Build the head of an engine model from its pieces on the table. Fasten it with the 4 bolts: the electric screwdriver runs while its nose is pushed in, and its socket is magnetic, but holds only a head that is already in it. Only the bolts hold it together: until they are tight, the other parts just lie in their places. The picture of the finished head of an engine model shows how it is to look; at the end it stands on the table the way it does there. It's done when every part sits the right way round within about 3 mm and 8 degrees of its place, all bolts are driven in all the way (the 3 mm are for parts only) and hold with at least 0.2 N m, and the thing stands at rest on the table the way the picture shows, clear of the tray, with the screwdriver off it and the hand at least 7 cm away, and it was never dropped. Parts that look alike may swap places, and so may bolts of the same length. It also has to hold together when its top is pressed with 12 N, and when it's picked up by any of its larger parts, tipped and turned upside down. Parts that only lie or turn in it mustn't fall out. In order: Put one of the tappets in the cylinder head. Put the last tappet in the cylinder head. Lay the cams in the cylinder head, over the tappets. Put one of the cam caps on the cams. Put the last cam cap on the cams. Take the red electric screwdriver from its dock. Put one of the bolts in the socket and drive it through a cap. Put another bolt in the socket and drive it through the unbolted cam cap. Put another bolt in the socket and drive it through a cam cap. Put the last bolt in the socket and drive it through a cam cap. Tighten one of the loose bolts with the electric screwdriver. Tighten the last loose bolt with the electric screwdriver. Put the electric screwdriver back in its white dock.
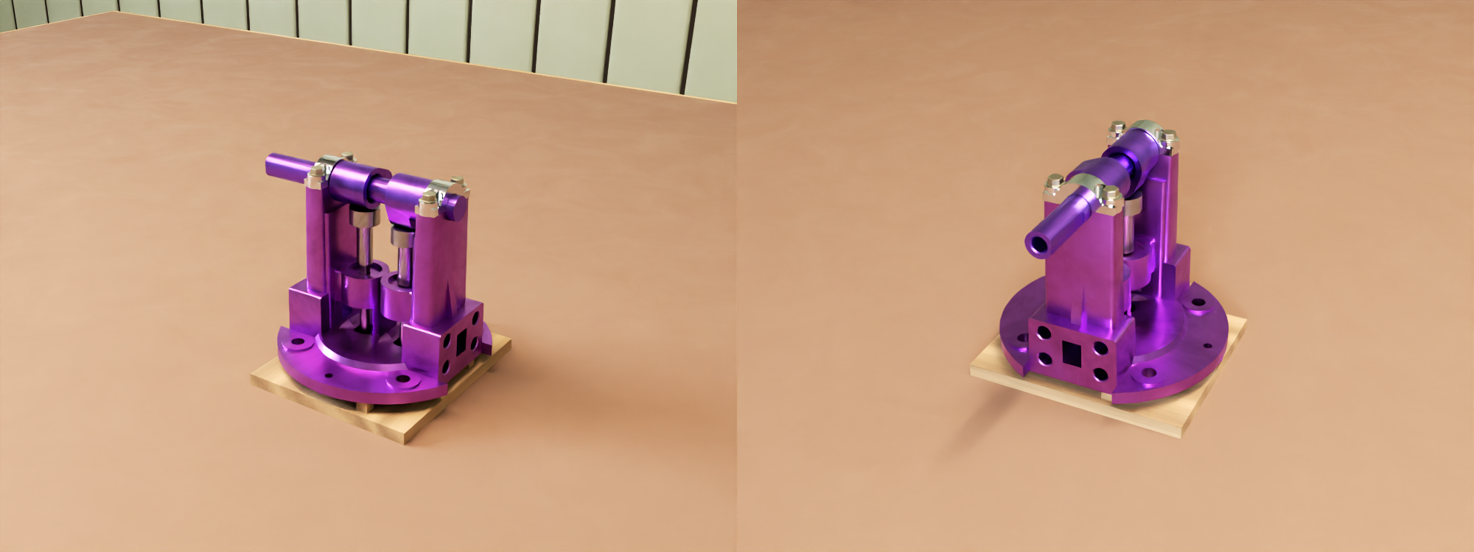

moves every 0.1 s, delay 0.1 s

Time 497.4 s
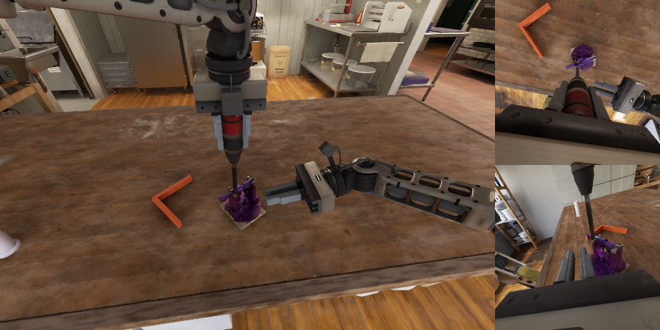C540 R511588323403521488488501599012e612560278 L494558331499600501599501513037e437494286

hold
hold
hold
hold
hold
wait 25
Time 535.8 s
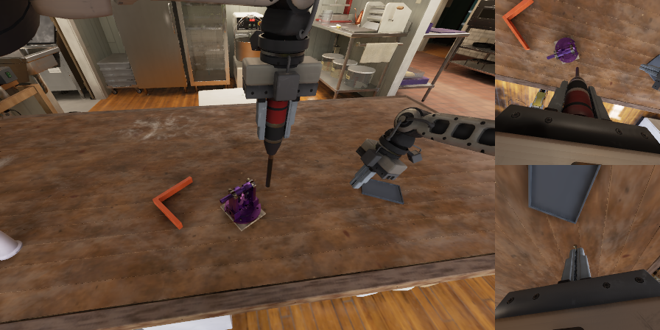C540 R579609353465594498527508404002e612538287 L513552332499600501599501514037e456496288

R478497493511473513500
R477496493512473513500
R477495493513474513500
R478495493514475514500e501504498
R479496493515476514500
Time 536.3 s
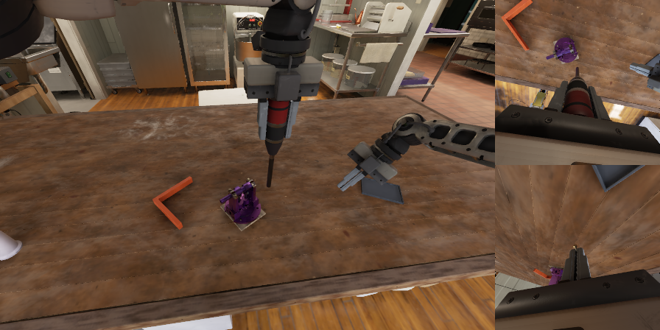C540 R567607349445583495563537432002e613541285 L514552332499600501599501513037e456496288

R480496493516477514500
R479496493518478514500
R479495492519478514500
R478495492519479514500
R478495492520480514500
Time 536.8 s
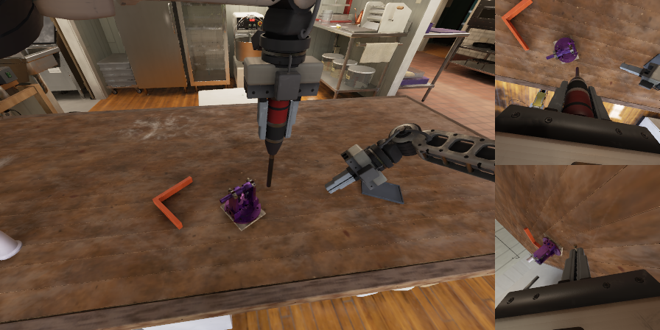C540 R556605346428569492569570478002e614545284 L514552332499600501599501513037e456496288

R478495492521481515500
R479495492522482515500
R479495493523483515500
R480494493523484515500
R480495492524486515500
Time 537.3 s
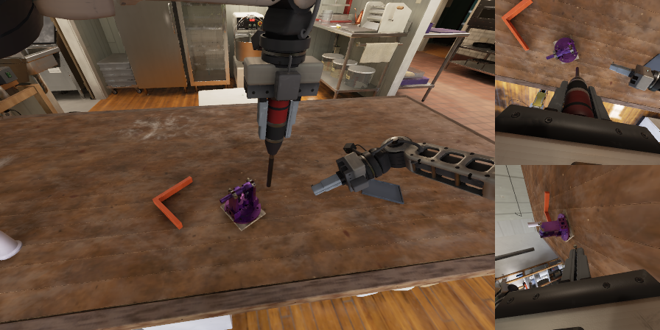C540 R544602342414551490546584530002e614551282 L514552332499600501599501513037e456496288

R479495492525487515500
R480495493525488515500
R480495493525489515500
R480495494526490515500
R480495494527492516500e493514500
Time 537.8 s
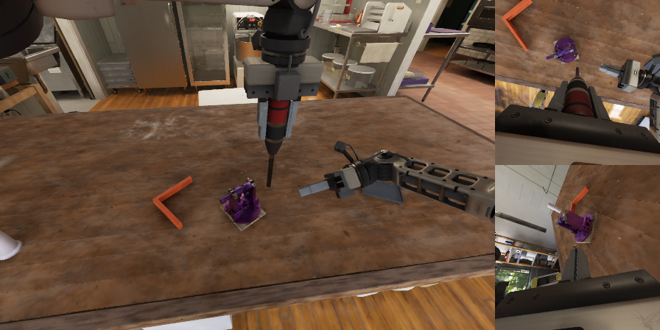C540 R534599338406530488513568573002e612558281 L514552332499600501599501513037e456496288

R481494494527493516500
R481494492527494515500
R481494492527495515500
R481495493527497516500
R481495495523498514500
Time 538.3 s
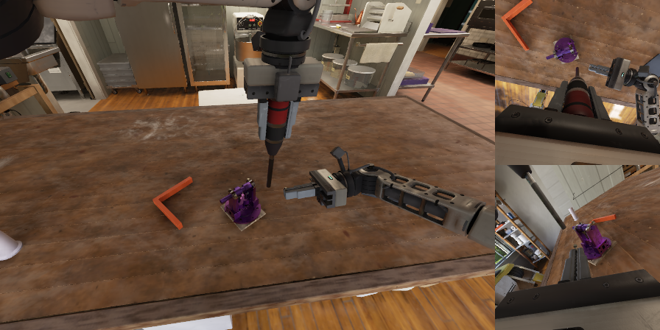C540 R523597334401509487489524596002e608567280 L514552332499600501599501513037e456496288

R482495496517499510500
R484495497511500505500
R486495498
R489496499501500501500
R492497499
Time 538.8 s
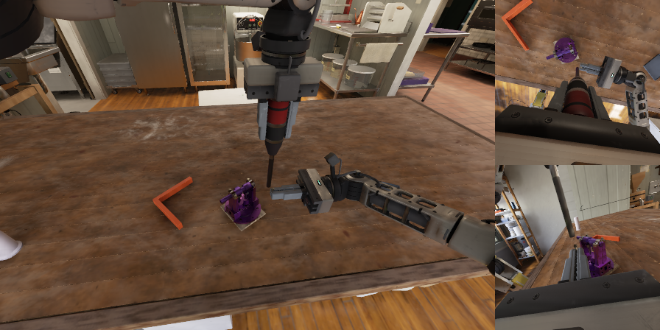C540 R515594333401499487487500599002e604573279 L514552332499600501599501513037e456496288

R495498500
hold
R500500500
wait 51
R500499499
R499497498
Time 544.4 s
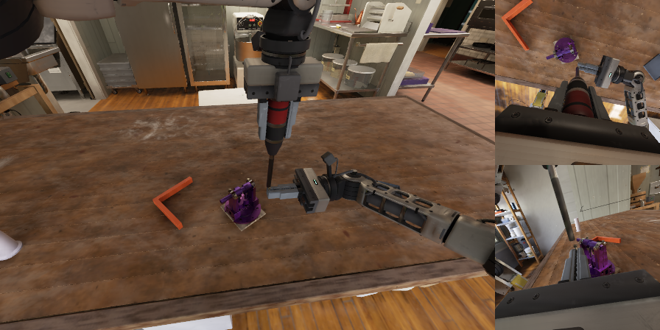C540 R513593332401498487487500599002e603573280 L514552332499600501599501513037e456496288

R499495497
R499495498
R499495499
R499495500
hold
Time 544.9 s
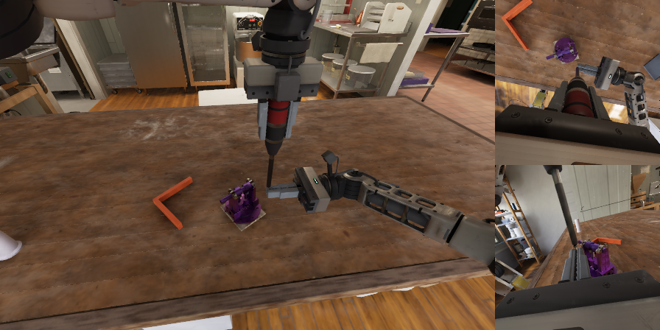C540 R512591332401498487487500599002e604573280 L514552332499600501599501513037e456496288

R499497500
R498498499500500500500
R498498499500500499500
R499499500500500498500
R500499500501500494500
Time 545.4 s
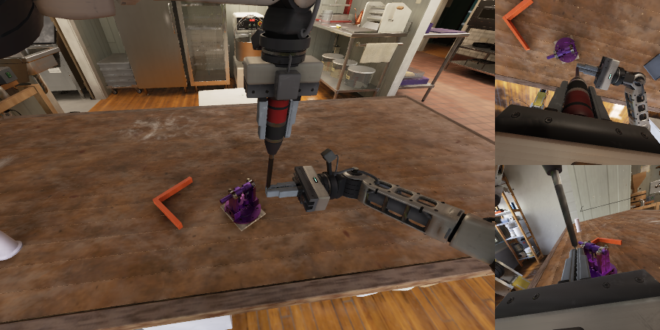C540 R512591331401500487487501599002e604572280 L513552332499600500599501513037e456496288

R501499500502500491500
R502499500502500489500 L501500500500505499500
R502499501501500489500 L500501500501512499500
R502499501501500491500 L500501500501521499500
R502499500501500494500 L500501500500530499500
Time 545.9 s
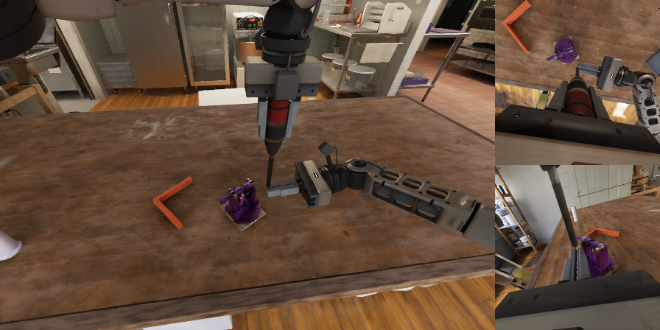C540 R513591332402517487487500599002e607566281 L513552332499600501600501505037e456496288

L500501500500536500500
R500499500500500499500 L499500500500538500500
R500499500 L499499500500539500500
L499499500500540500500
L499499501500539500500
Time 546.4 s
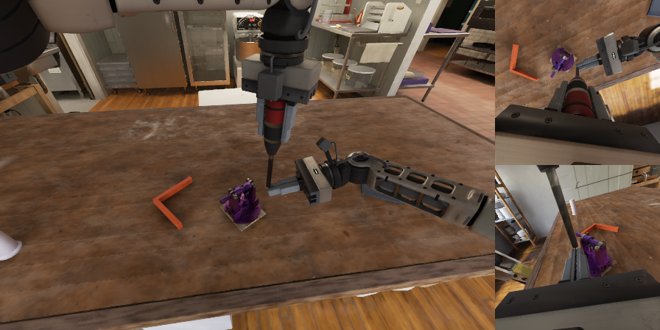C540 R513591332404523487487500599001e608564282 L513552332500600501583501444037e454499290

L499499501500538500500
L499500501500536500500
L499500500500532500500
R501499499 L500499500500525500500e500500500
L500499500501517500500
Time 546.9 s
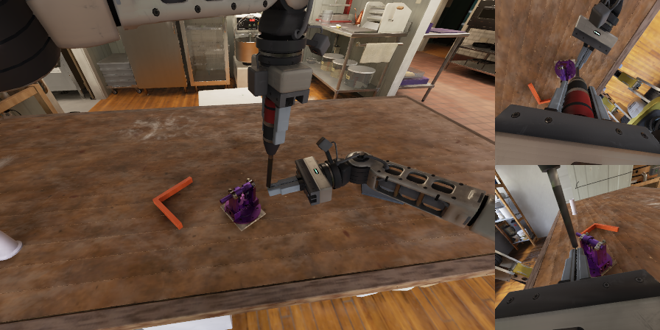C540 R513591332404523487487500599001e608564281 L513552332501600500530500405037e452502292

L500499500501504501500
L500500501501495501500
L500499501500494500500
hold
hold
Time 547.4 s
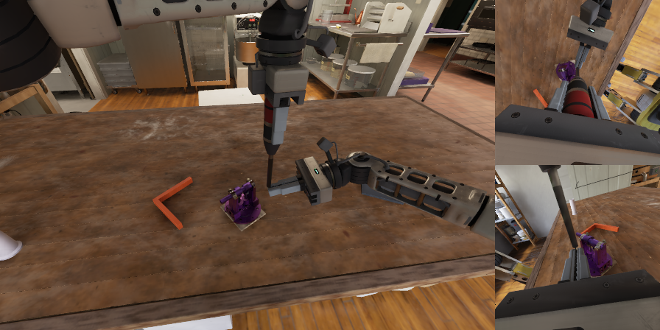C540 R513591332404523487487501599002e609564281 L513552332501600500522500402037e453502291

hold
L500500500
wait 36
R500500500500500500514
R500500500500500500510
hold
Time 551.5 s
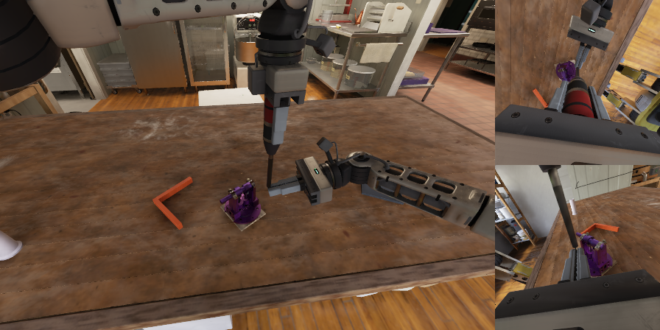C540 R513591332404523487487501599006e609564281 L513552332501600500522500402037e453502291

hold
L500498500
R504499501 L500497500
R509497502 L500496500
R512497502 L500496500
R510497501 L500496500
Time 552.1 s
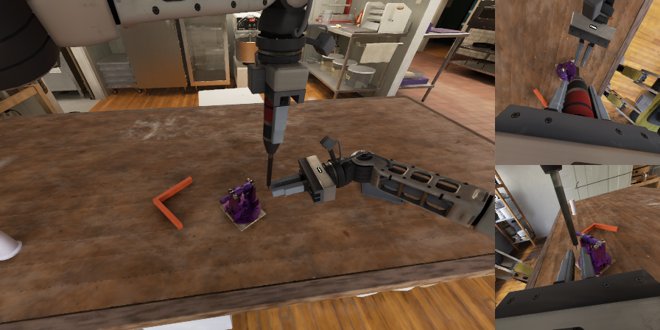C540 R516590332404523487487501599012e609563281 L513551332501600501522500402037e453502291

R507498500 L499497500500497501500
R505498500 L498498501500492501500
L498499503500486500500
L497500505500481500500
L496500505500477500500
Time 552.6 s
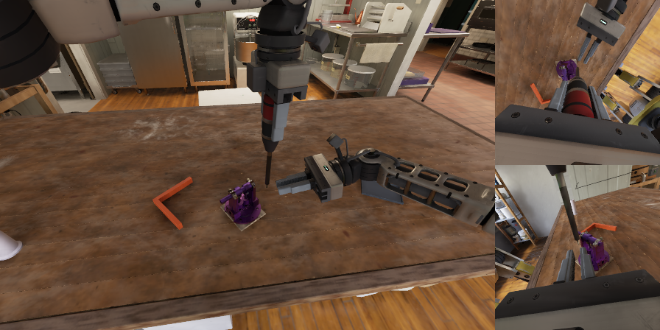C540 R519589333404523487487501599012e611562280 L512551333500600501536500407037e453501291

L496500504500476500500
L495500504501476500500
L495500505501476500500
L496499505500476500500
L496499505500476500500
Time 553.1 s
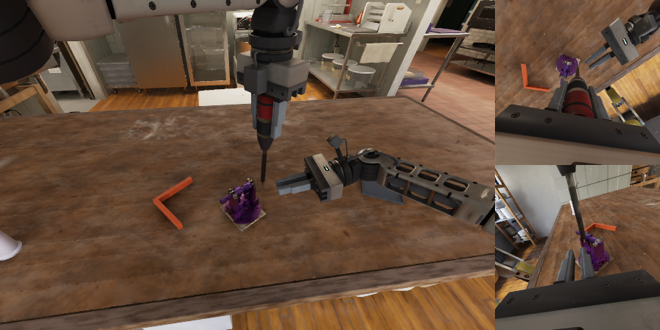C540 R519589333404523487487501599012e611562280 L510552336500600501573501432037e453501291

L496500504500476500500
L495500504500476500500
L495500505500476500500
L496500505500476500500
L496499505500476500500
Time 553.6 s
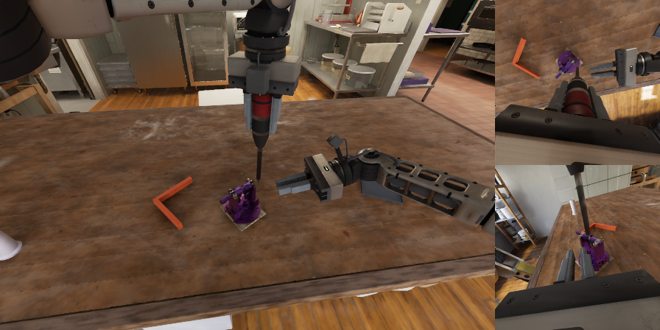C540 R519589333404523487487501599012e611562280 L508552338500600501595501470037e453500291

L496499505500476500500
L496500504500478500500
L496501503500480500500
L497504502500486500500e501498498
Re501497502 L499507501
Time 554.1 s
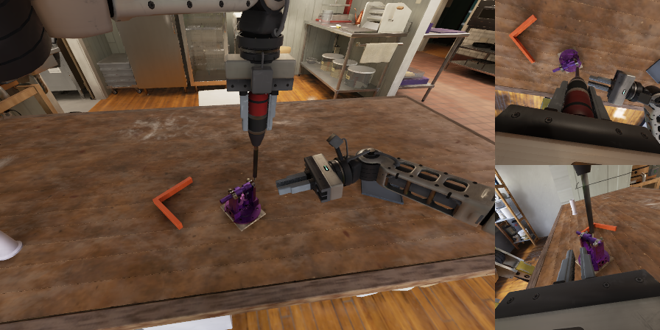C540 R519589333404523487487501599012e611562280 L505553341499600501599501510037e453500290

L501507500500499501500
L500505500
hold
hold
hold
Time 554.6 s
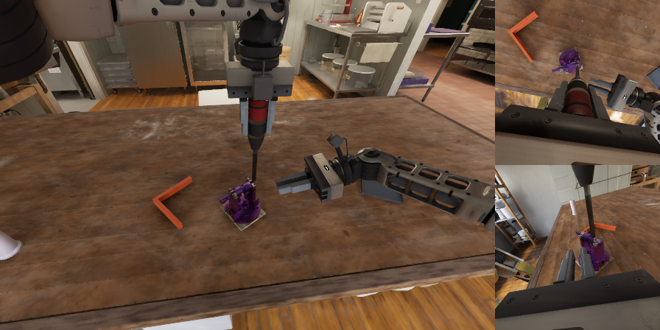C540 R519589332404523488488501599012e611561279 L505556340498600501599501513037e454501290

L500499500
hold
hold
hold
hold
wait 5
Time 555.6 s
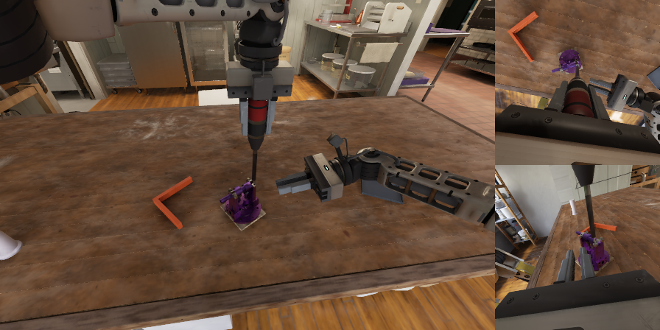C540 R519589332403523488488501599012e611561279 L505556340499600501599501512037e454501290

hold
hold
hold
hold
hold
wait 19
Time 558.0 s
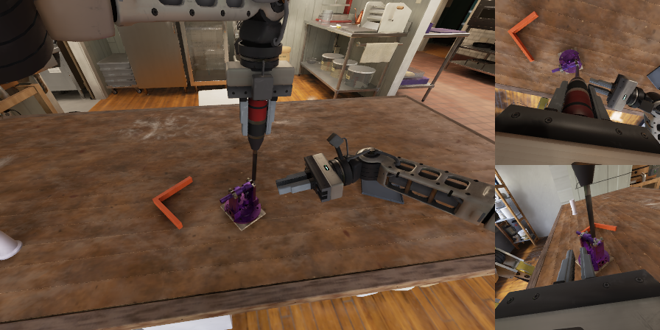C540 R519589332403523488488501599012e611561279 L505556340499600501599501512037e454501290

hold
hold
hold
hold
hold
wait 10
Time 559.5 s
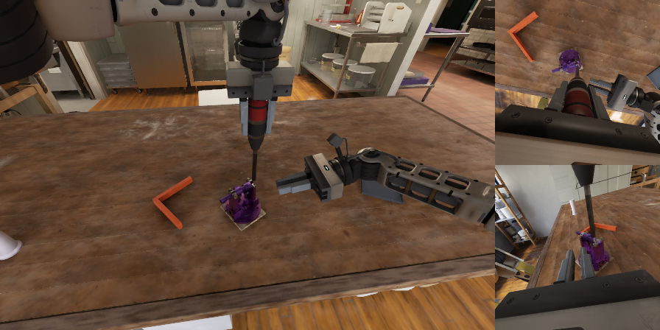C540 R519589332403523488488501599012e611561279 L505556340499600501599501512037e454501290

hold
hold
hold
hold
hold
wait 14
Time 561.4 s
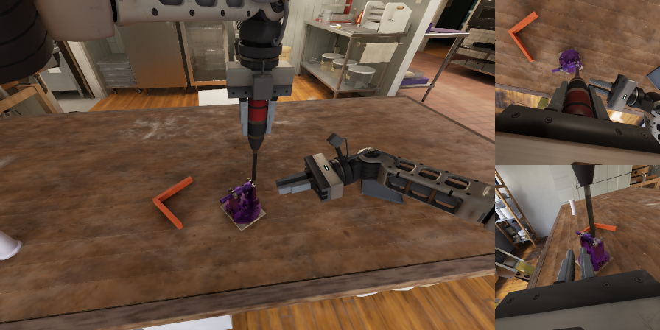C540 R519589332404523488488501599012e611561279 L505556340499600501599501512037e454501290

hold
hold
hold
hold
hold
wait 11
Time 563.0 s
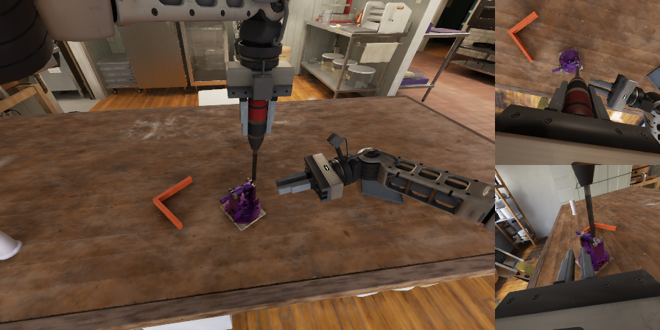C540 R519589332404523488488501599012e611561279 L505556340499600501599501512037e454501290

hold
hold
hold
hold
hold
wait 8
